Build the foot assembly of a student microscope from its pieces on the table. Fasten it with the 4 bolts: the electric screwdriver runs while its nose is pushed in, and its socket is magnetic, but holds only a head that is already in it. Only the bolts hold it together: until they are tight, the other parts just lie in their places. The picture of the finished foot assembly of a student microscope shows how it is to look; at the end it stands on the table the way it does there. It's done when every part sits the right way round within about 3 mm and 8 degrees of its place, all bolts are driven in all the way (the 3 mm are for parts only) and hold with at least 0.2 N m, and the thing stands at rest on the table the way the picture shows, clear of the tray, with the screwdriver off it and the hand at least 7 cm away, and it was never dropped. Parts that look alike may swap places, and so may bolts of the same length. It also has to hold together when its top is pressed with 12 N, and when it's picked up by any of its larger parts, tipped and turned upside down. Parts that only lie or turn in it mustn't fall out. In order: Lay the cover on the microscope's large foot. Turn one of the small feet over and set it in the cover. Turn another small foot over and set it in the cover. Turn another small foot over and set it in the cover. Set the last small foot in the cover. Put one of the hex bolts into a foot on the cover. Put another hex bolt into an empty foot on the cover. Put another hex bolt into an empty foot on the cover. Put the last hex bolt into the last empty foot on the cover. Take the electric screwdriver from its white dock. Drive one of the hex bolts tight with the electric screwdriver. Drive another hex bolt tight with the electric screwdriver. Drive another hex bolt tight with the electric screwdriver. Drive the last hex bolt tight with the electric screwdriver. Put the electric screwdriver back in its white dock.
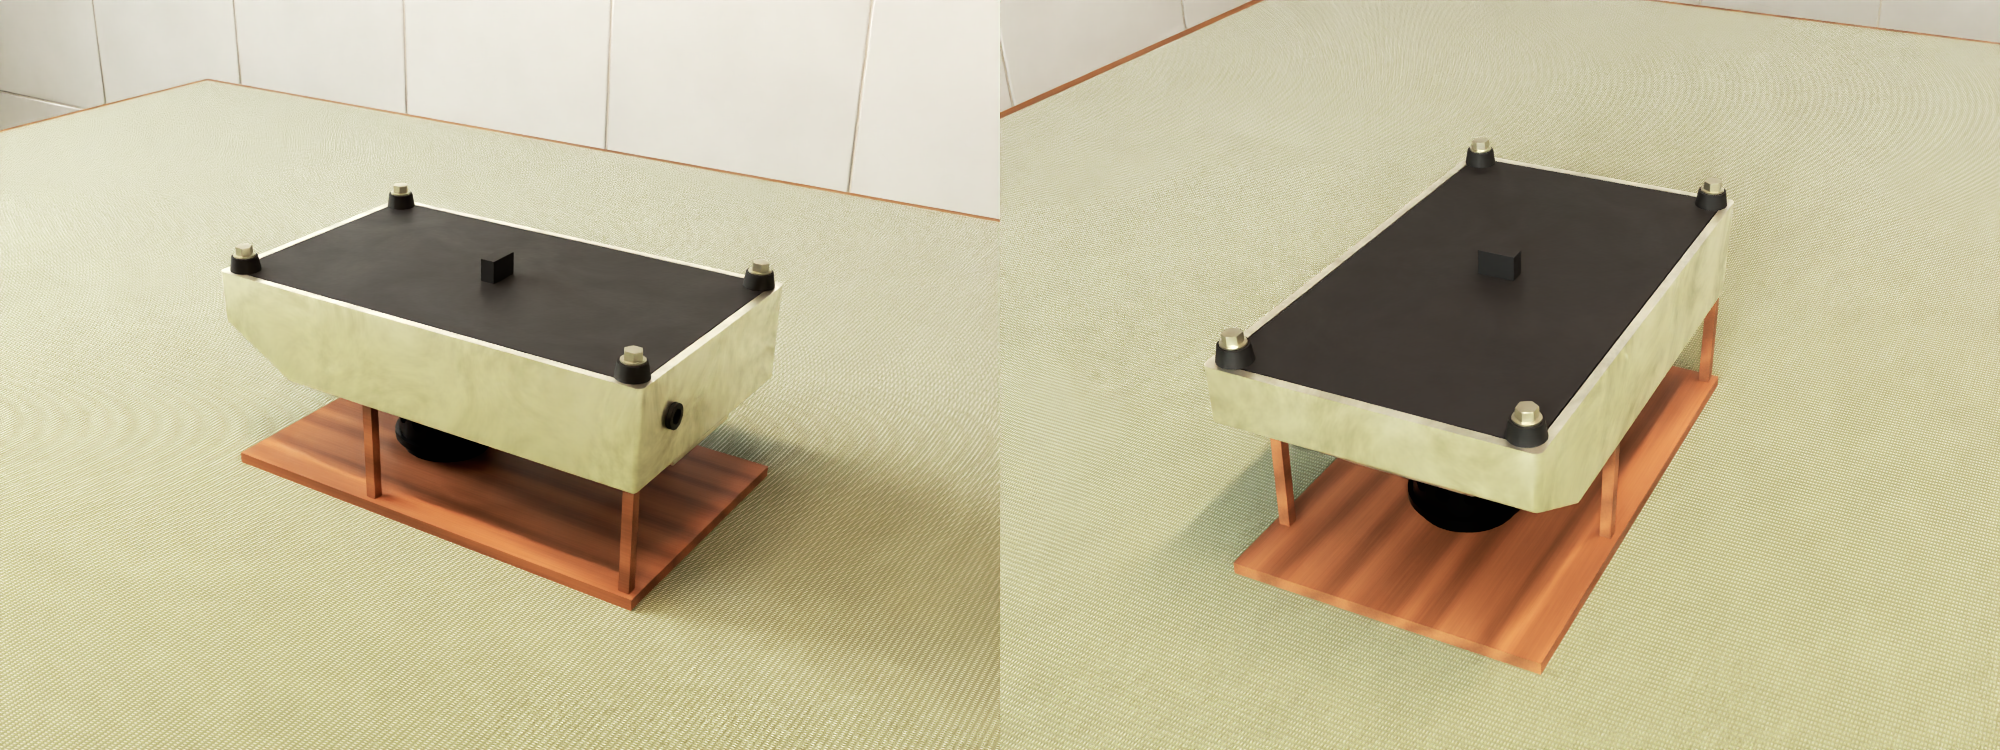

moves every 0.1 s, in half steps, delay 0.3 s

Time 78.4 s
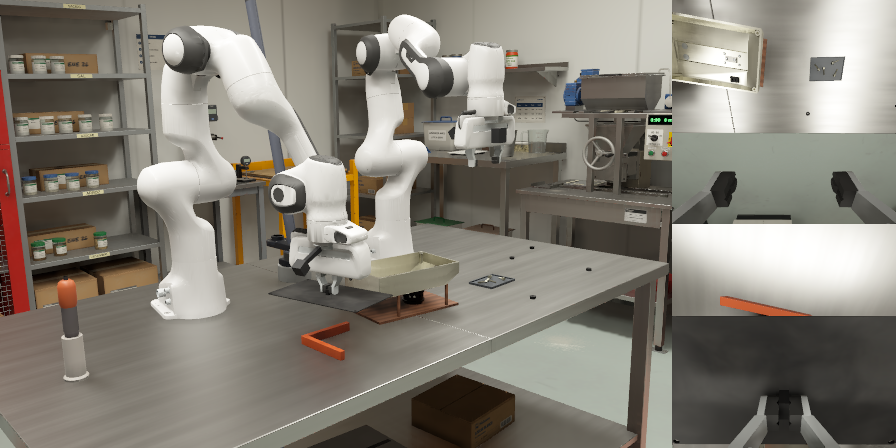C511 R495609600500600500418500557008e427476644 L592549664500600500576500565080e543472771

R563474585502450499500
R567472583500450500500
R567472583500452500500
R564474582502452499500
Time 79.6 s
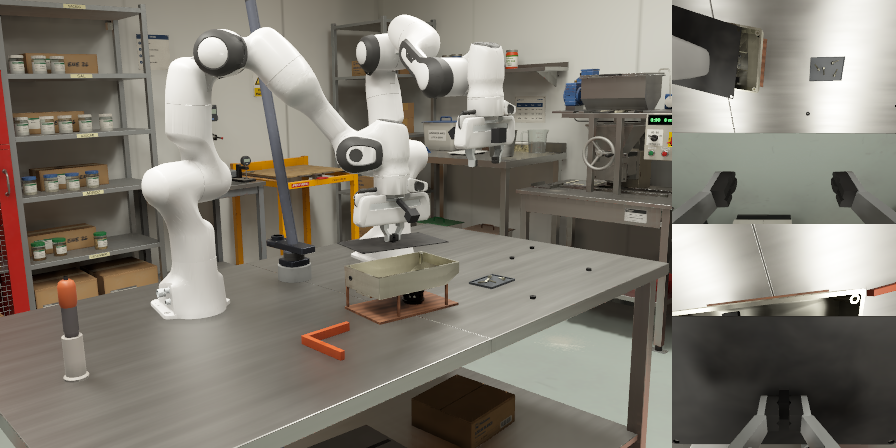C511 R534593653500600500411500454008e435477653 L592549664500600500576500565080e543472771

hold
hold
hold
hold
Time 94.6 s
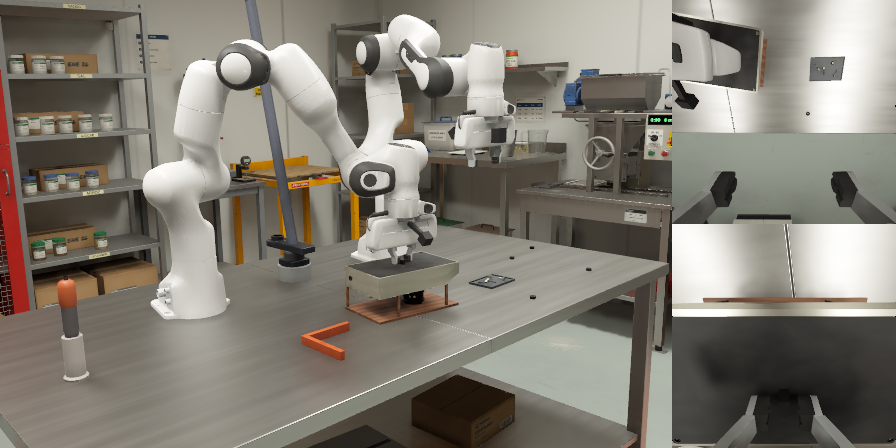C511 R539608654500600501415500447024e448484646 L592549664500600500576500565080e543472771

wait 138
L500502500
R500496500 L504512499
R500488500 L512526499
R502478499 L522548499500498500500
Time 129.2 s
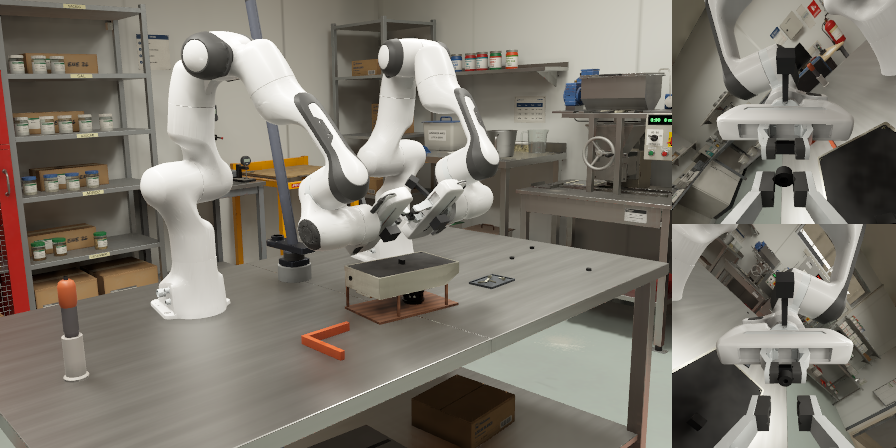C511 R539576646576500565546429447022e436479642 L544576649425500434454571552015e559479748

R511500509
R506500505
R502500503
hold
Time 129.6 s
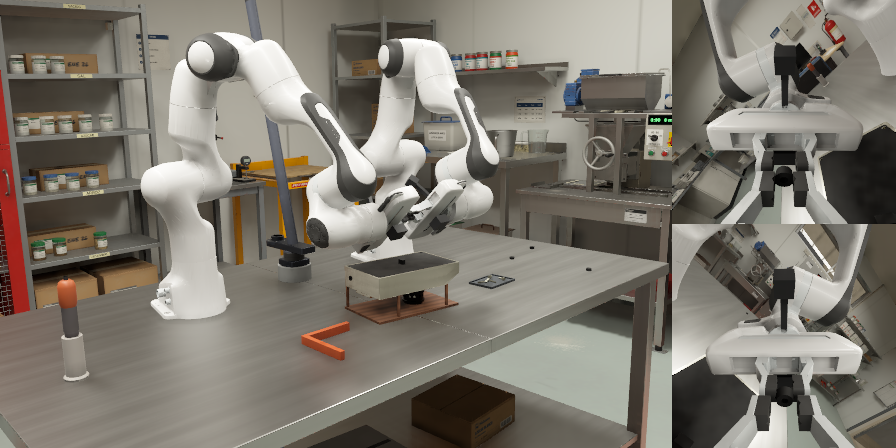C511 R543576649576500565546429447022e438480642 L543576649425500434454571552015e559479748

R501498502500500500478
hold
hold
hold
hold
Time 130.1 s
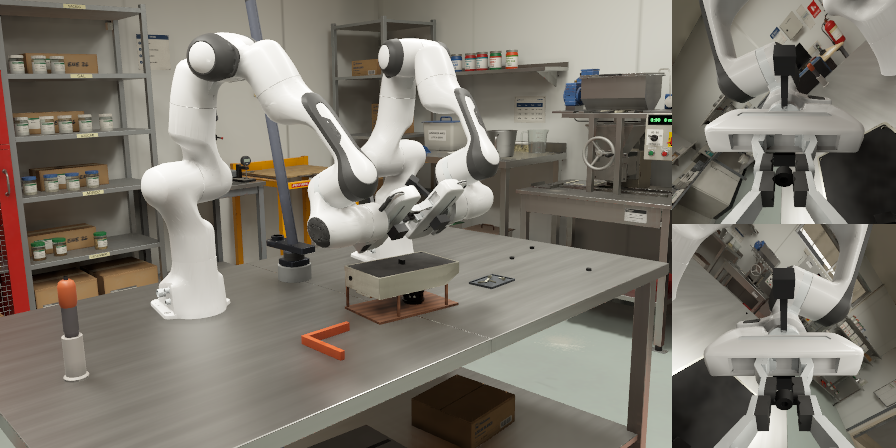C511 R543576649576500565546429447022e438480642 L544576649425500434454571553015e559479748

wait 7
L499500498
L499500498500500500515
L499500498500500500508
hold
hold
hold
hold
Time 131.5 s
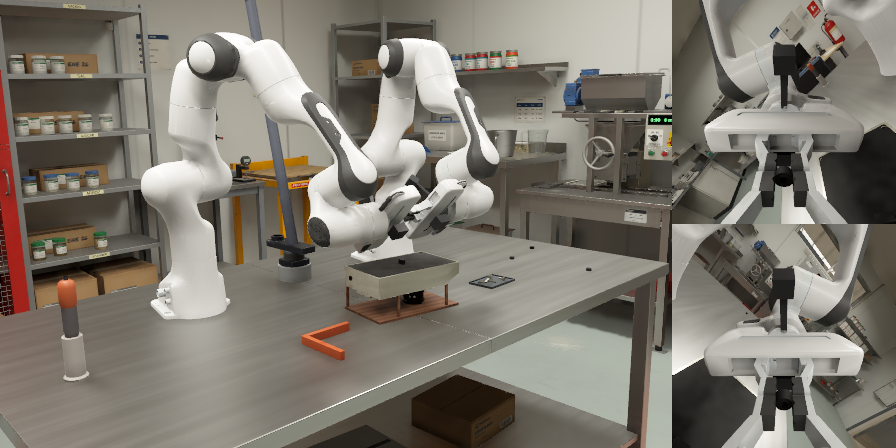C511 R543576649576500565546429447014e438480642 L544576649425500434454572553015e559479749

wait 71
R499500498 L501500502
R494500495 L505500507
R485502486496500505500 L514500512
R479506481491500509500 L523502518
R476512473482500516500 L534504530
R473518470472500523500 L540508543
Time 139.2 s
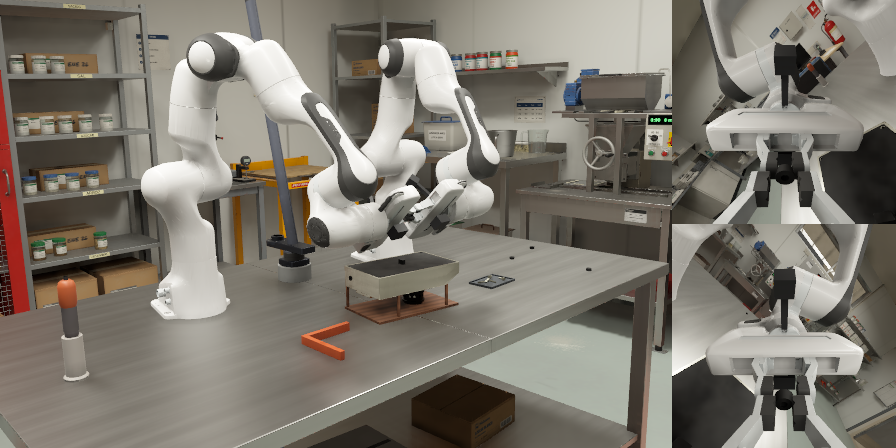C511 R543576649576500565546429447014e438480642 L544576649425500434454571553023e559478749

R475520471463498531500 L548514557502500499500
R475526476458496537500 L553522568503500498500
R478526476455496540500 L561528575
R480522475453496541500 L563532578503502498500
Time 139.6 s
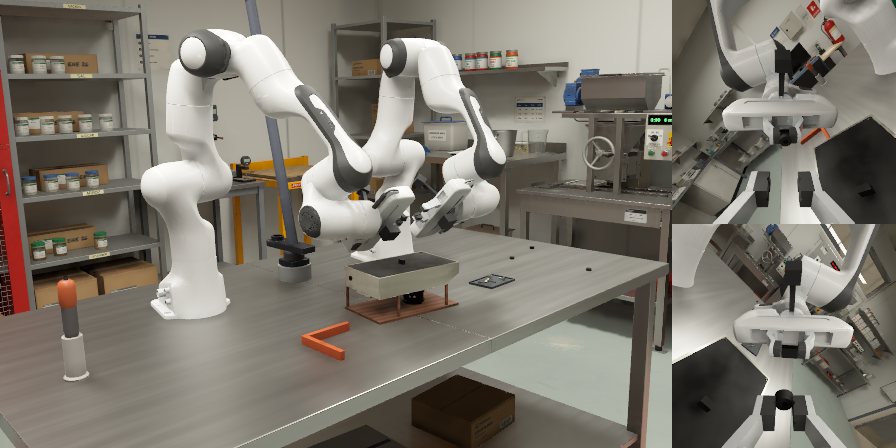C511 R538578644575516564554428456014e433478645 L550577656425500434454572552023e560478751

R482518478453496541500 L566534578505502497500
R482516478453494541500 L565532577507502493500
R481512477453494541500 L566530578511502487500
R483508476453492541500 L567526583516502481504
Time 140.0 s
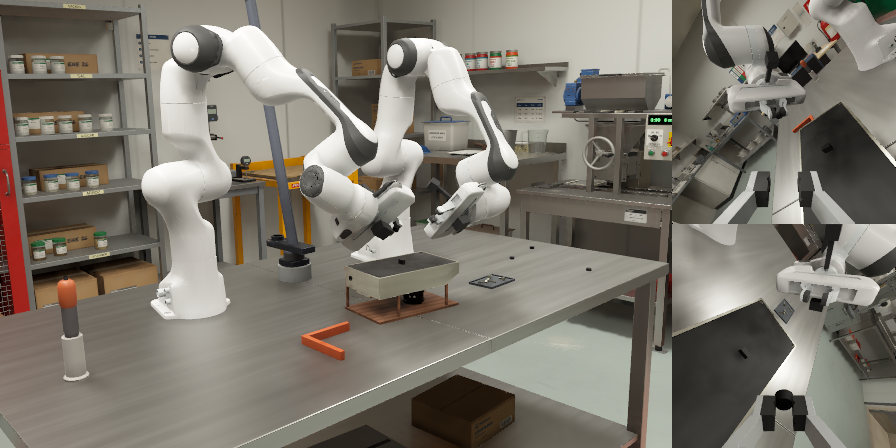C511 R533583638563554556574436479014e427475651 L562582671425503434455571554023e564478754

R481510477456492541500 L567526583520500476500
R480518475456492541500 L565528581523500471500
R476532473459492539500 L567528583525502470500
R476544473465490537500 L569526583526502471500
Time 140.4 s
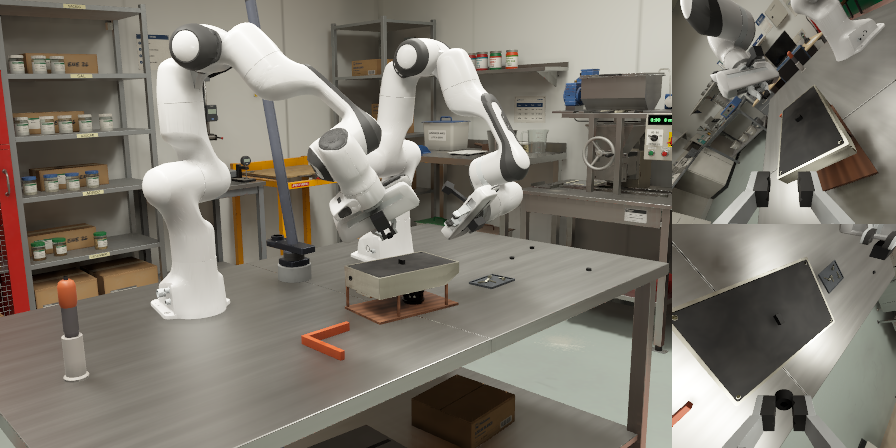C511 R529586633540585535590457501014e424474654 L576589688426514435461570560023e567478759

R479548478472492530500 L569522583527500469500
R486546483481496521500 L569514583527500469500
R491534491488498511500 L569508583527502469503
R498522497 L571506582527502469500
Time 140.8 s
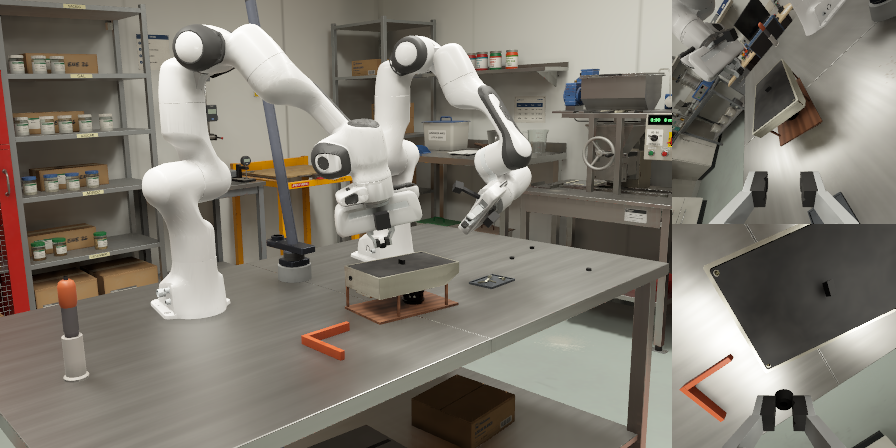C511 R524592628511599509598488516014e428475652 L590594706431540440475565571027e563475766

R500510500 L568506582528500467500
L567508583528500467497
R500500500 L565520581528500467500
L564532579530500466500
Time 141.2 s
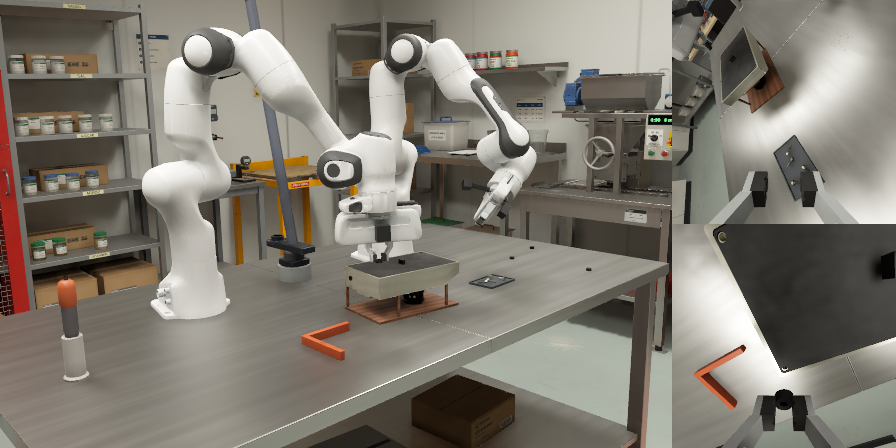C511 R522599625501600500598499518014e433477649 L604597724442564449488555583030e557474773

L561546579529500465500
L560556577530500463500
L561562575532500462500
L560562570532500462500
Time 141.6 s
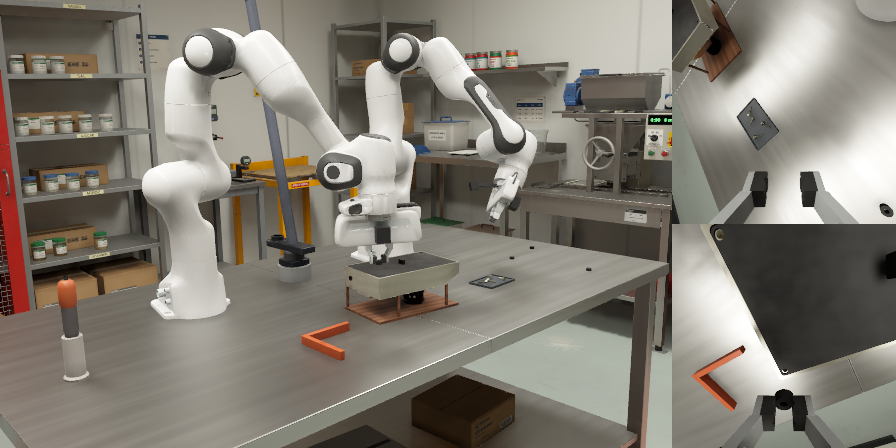C511 R522600625501600500598499518014e433477649 L617601742459584465499538592027e555473775

L554562565529500465500
L548564557525500470504
L536558543520500476500
L523552528513500483500
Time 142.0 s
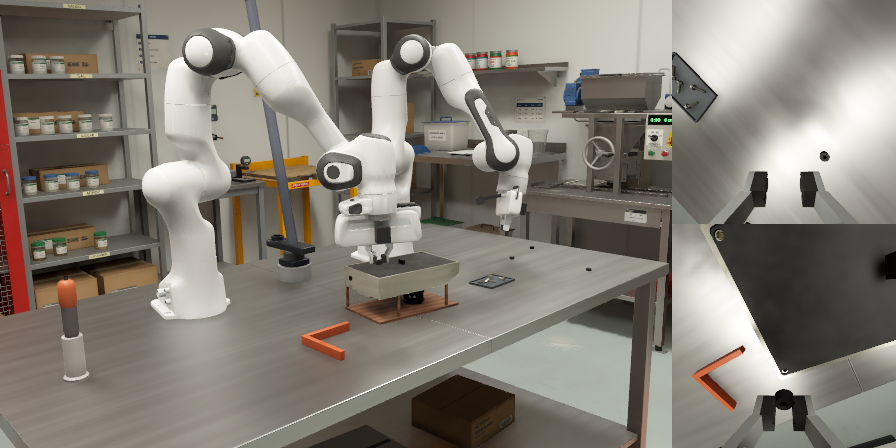C511 R522600625501600500598499518014e433477649 L629613758482597485506517598027e563475773

L514538512507500490497
L506526505
L504510499
L502504499
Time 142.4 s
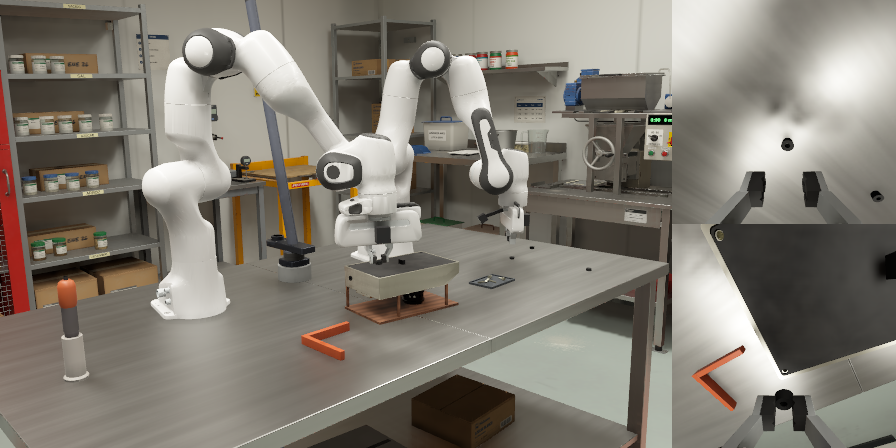C511 R522600625501600500598499518014e433477649 L637625767498600499507502600031e576480769

hold
hold
hold
hold
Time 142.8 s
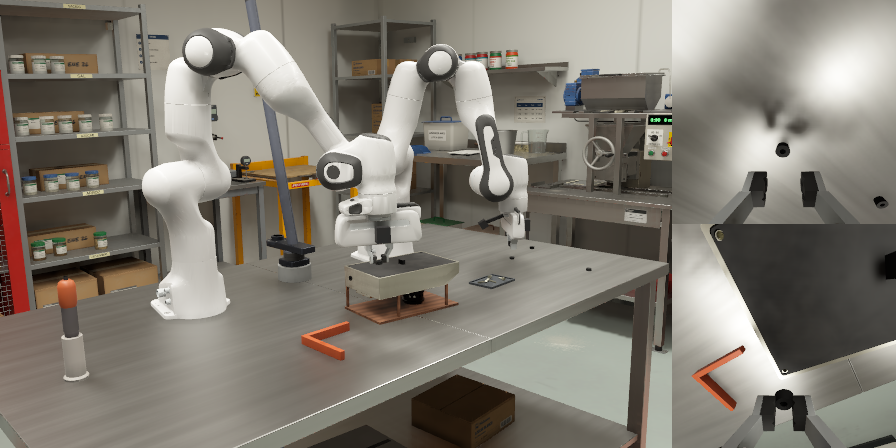C511 R522600625501600500598499518014e433477649 L638628768500600500507500600028e580482767

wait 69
R500504500
R502508499
R502516499
R501522502
R498526501
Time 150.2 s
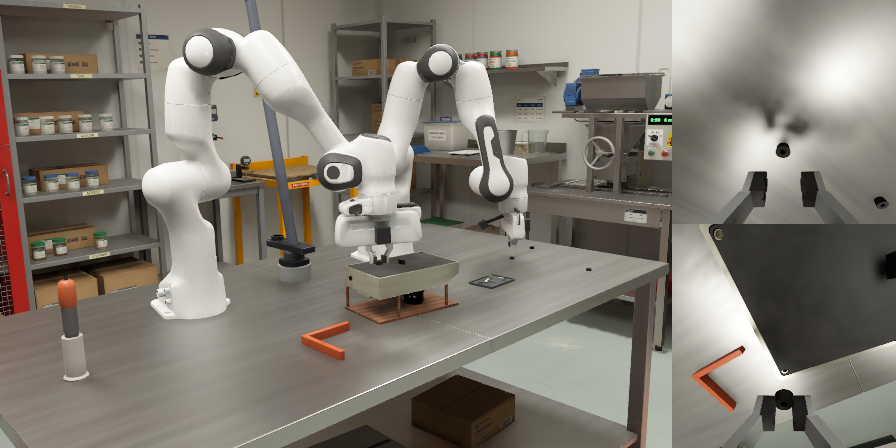C511 R522601625501600500598499518014e433477649 L638628768500600500507500600028e581482767

R500524500
R502520499500500500500
R500514500
R500506500
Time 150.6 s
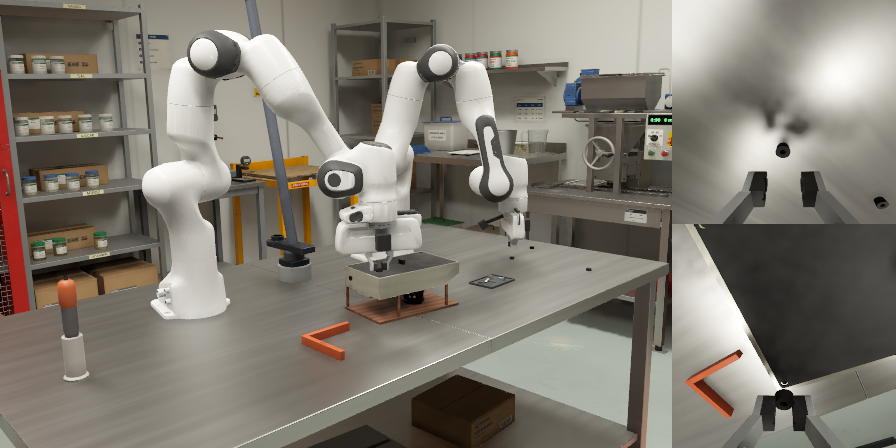C511 R523605625501600500598499518014e436478647 L638628768500600500507500600028e581482767

hold
R500502500
R500502500500500500514
R500500500500500500509
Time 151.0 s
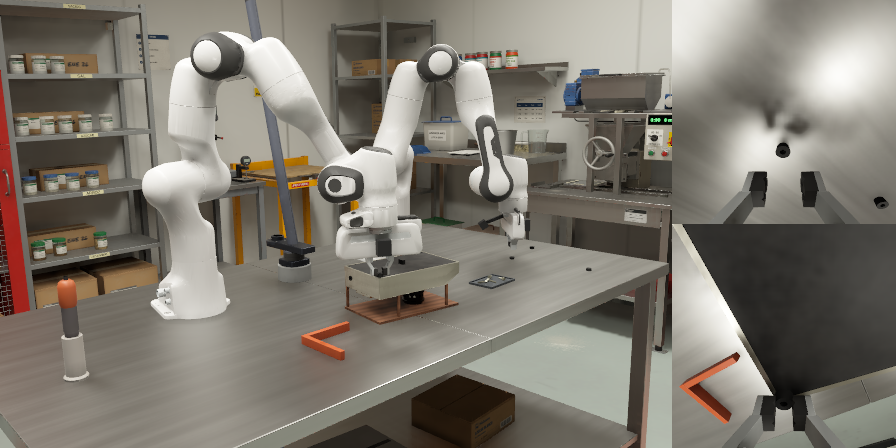C511 R523608625501600500598499519014e438479646 L638628768500600500507500600028e581482767

R500500500
hold
hold
hold
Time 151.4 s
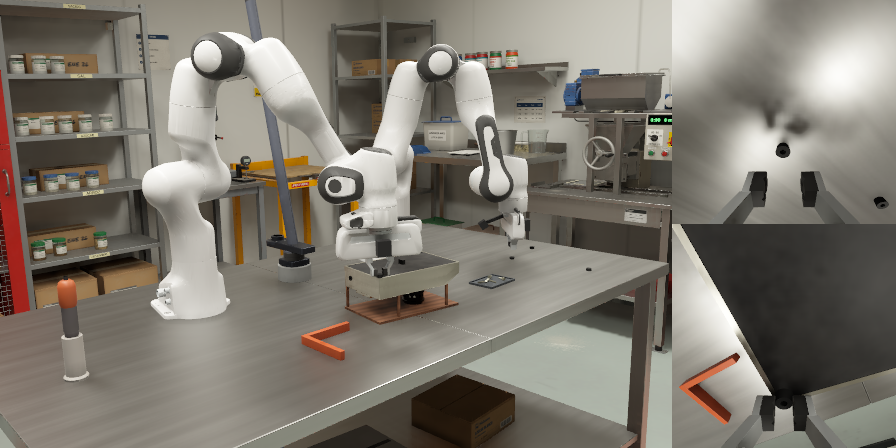C511 R523608625501600500598499519022e438479646 L638628768500600500507500600028e581482767

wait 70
L500504500
L500508500
L500516500
L502522499
L500526497
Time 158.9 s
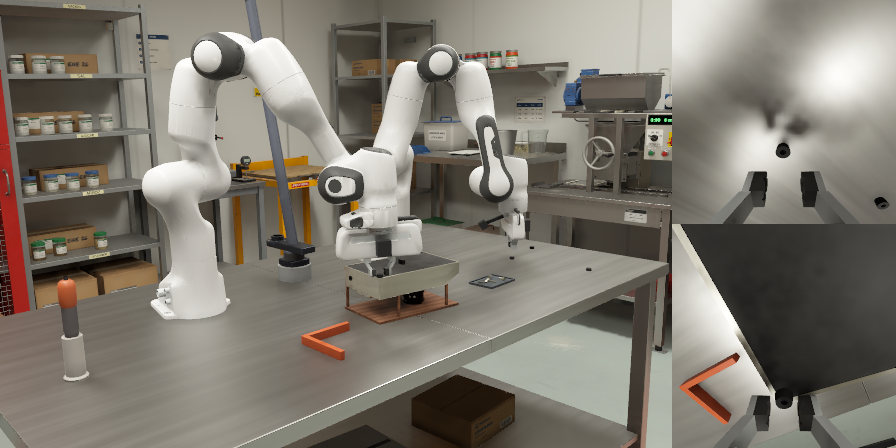C511 R523608625501600500598499519023e438479646 L638629768500600500507500600028e581482767

L500524497
L500520500
L500514500
L498510501
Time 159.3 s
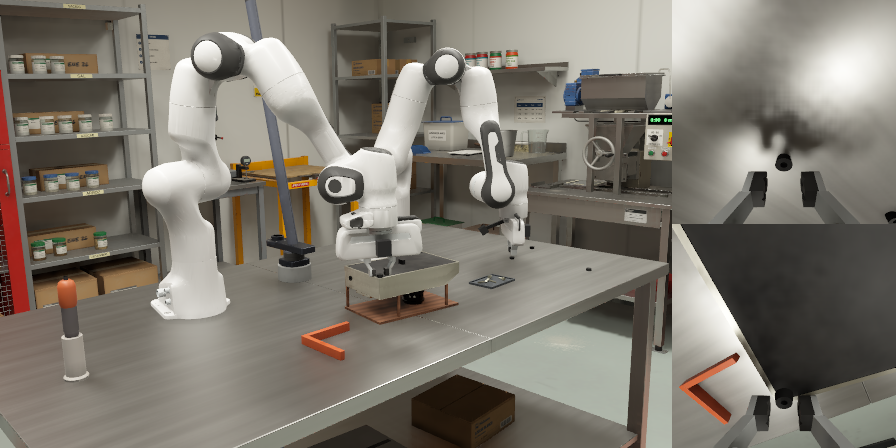C511 R523608625501600500598499519023e438479646 L638633768500600500507500600028e585485766

L500506500
hold
hold
L500500500500500500472
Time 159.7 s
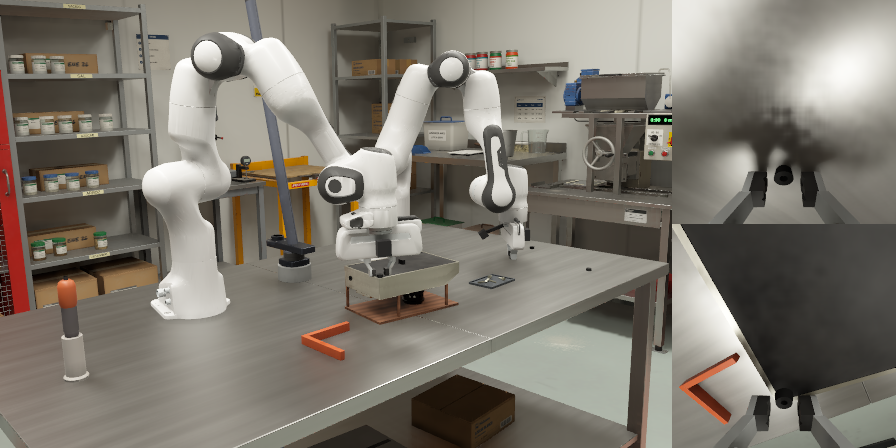C511 R523608625501600500598499519023e438479646 L638636768500600500507500600028e589487766

hold
hold
hold
hold
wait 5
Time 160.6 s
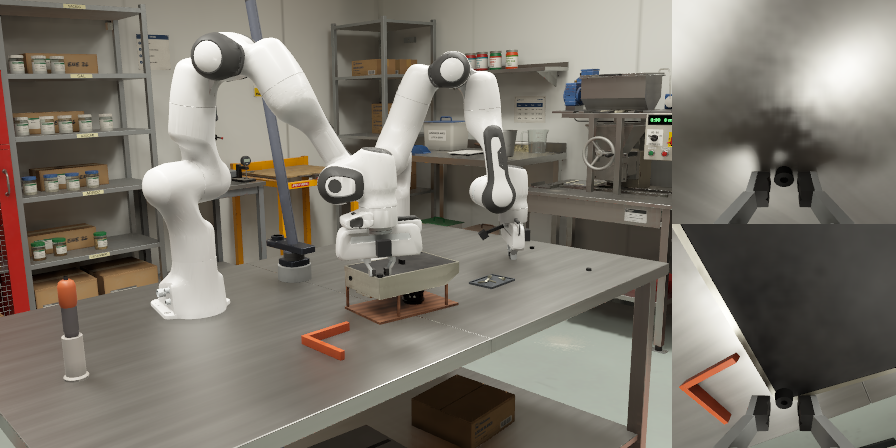C511 R523608625501600500598499519023e438479646 L638636768500600500507500600016e589487766

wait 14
R500494500 L500496500
R500488500 L500488500
R500478500 L500476500
R500470500 L500468497
R501458502502500499500 L497462495498500501500
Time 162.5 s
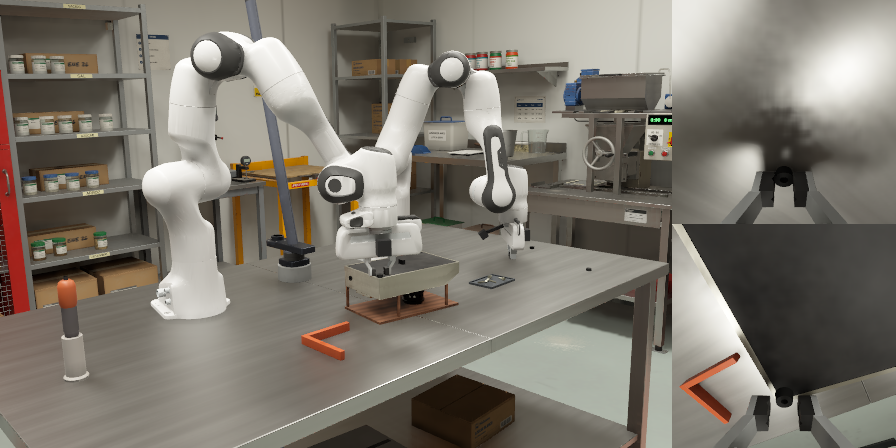C511 R523607625501600500598499519023e438479646 L638636768500600500507500600015e589487766

R502450503505500497500 L489458488496500505500
R505436507510502490500 L477456472493500510500
R506426508514504482500 L468458452488500514500
R508416514521506475500 L456462431482500520500
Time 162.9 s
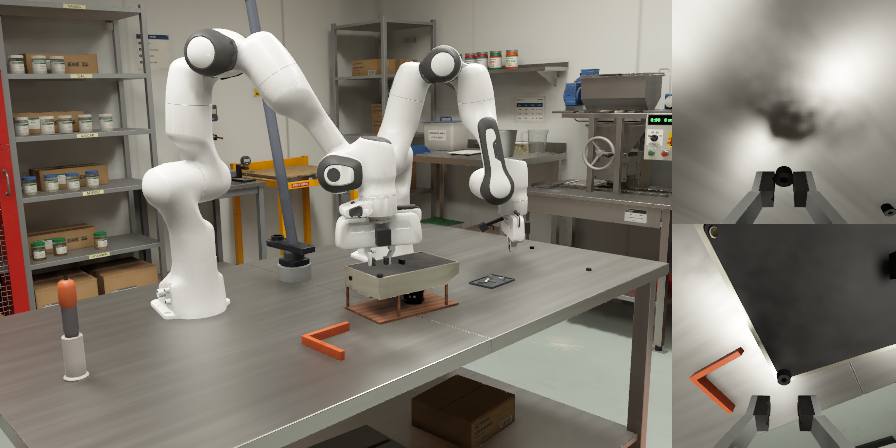C511 R523600626502600501598498519023e434477648 L637629767500600499507501600015e583483767

R510416517528508470500 L446464418479502525500
R513430518534508466500 L440464410478502528500
R513450515538508463500 L438464407478500528500
R512474516541508461500 L436464408478500528500
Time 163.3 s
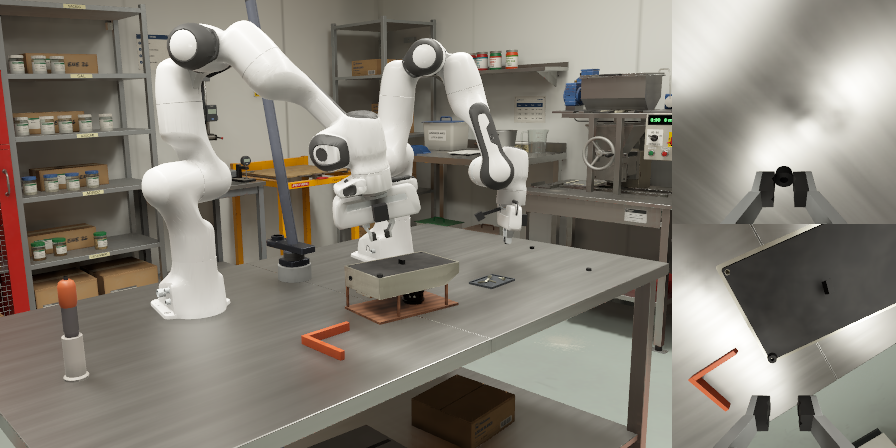C511 R524584628517598513597482514023e423474655 L630621755489599489506512599015e571477769

R512490516543508460500 L436462411475500527500
R512498516544508461500 L436462411475500527500
R512498516544506461500 L436464411478502528500
R510498517545506460500 L438464409478502528500
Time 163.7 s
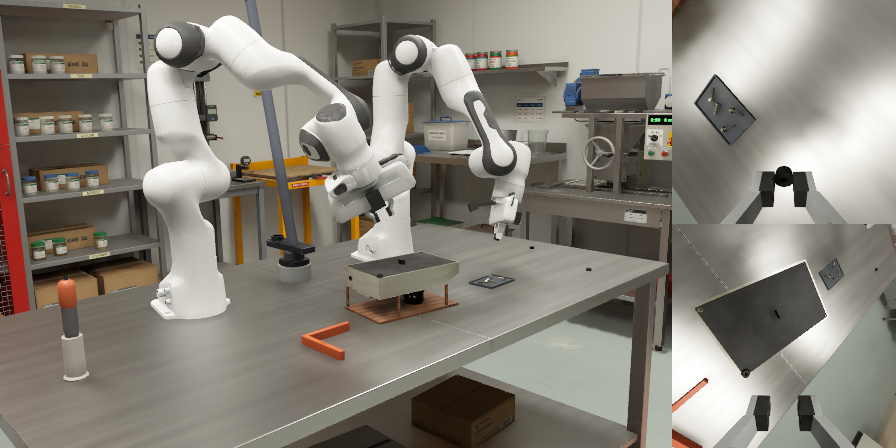C511 R526574632543583536589454500023e415473658 L617613736471592474503528596015e562475769

R509498516546504462503 L439462408475500527500
R510500515546504462500 L439462411477500526500
R513504518546502462500 L436464413477500526500
R515510521543502464500 L431464414477500526500
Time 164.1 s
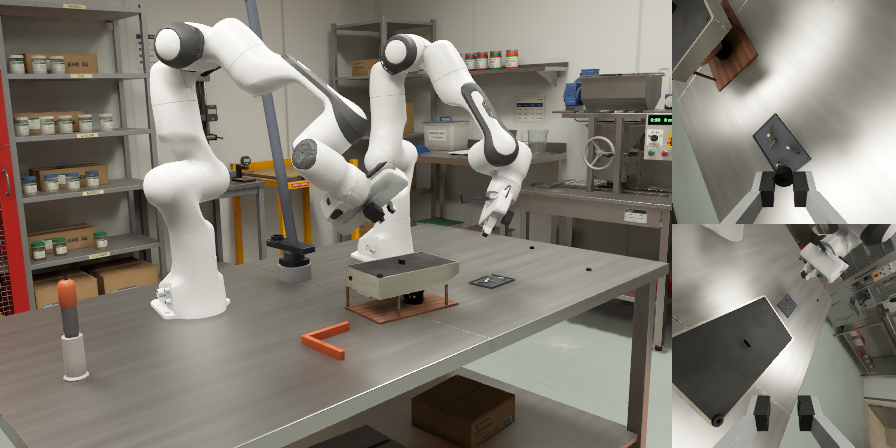C511 R529574635565552555572434478023e417473655 L604605717454580460497543590015e557474768

R518512522538502470496 L431464417477500526500
R522510524528500477500 L429464418477500526500
R523508523518498487500 L429464418477500526500
R518506519510498493500 L429466418477500526500
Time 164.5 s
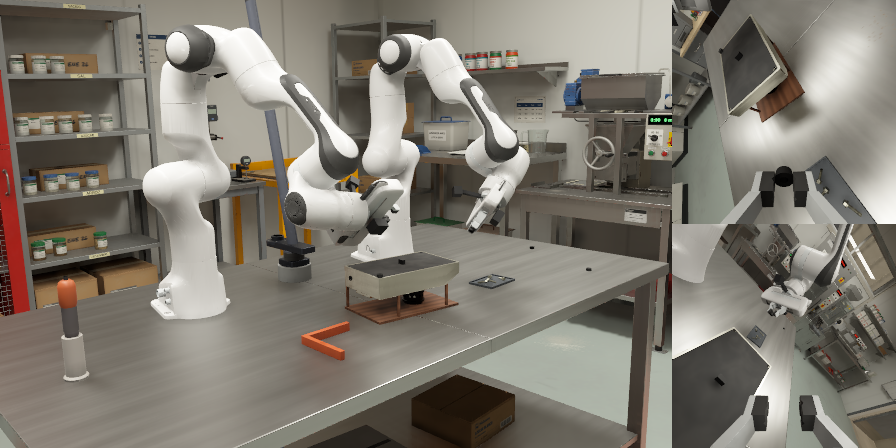C511 R532574639576514564552428455026e426475648 L590598699441563449488555582015e555474767

R512504513 L430466420477498526500
R507502507 L427464422478498528500
L426462425477500526500
L426464425477500526500
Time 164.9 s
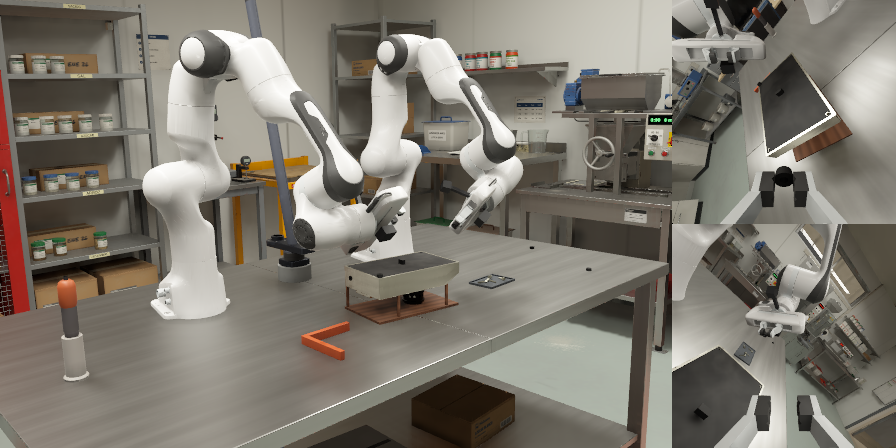C511 R536576643576500565546429447022e435479643 L575590681431542441477565573015e556474763

L428464426477498526500
L426466430480498524500
L431470434484500522500
L440478444487500517500
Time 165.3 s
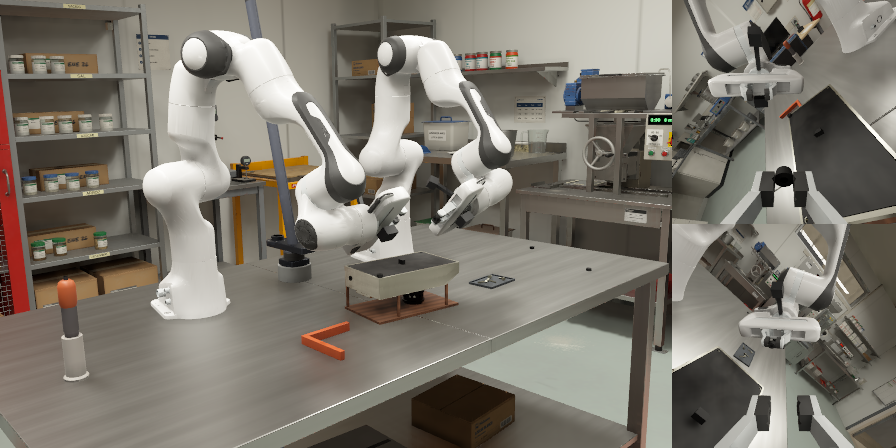C511 R537576644576500565546429447022e436479643 L562583667426522436466570563015e557476758

L454488457491498511500
L469496470
L483500483
L494500492
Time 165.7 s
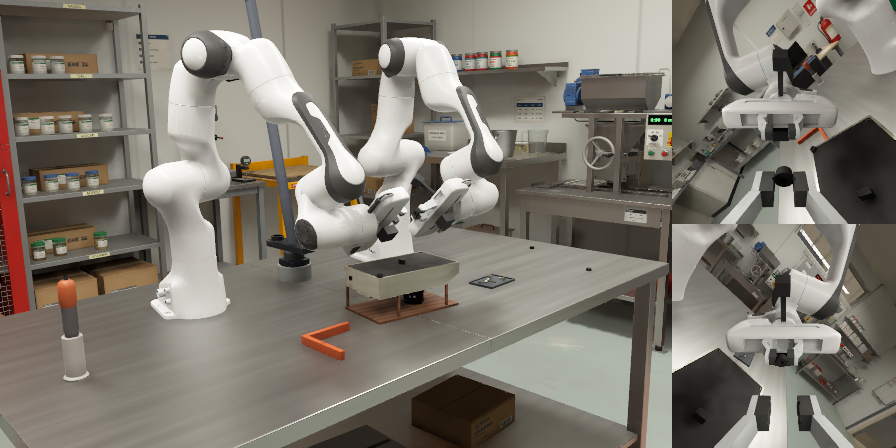C511 R537576644576500565546429447022e436479643 L547576652424501435455571554015e559478751

hold
hold
hold
hold
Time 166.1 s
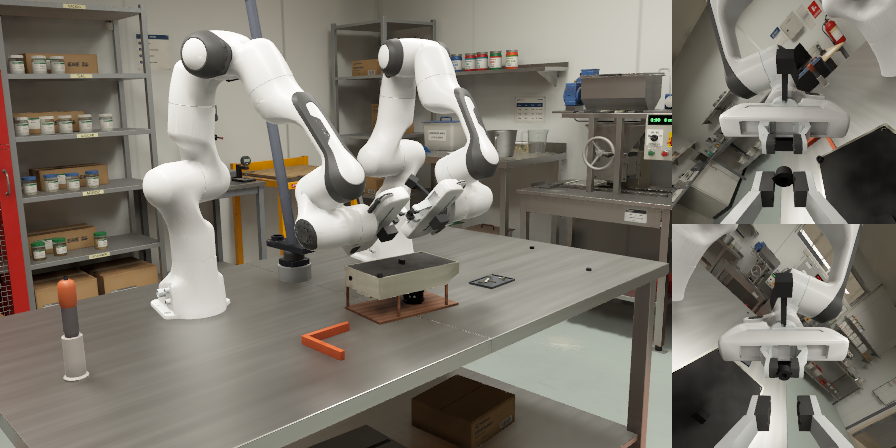C511 R537576644576500565546429447022e436479643 L543576649425500434453571553015e559478749

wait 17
R501500502
R505500504
R509500506
R515500511
R519500516
R521500519
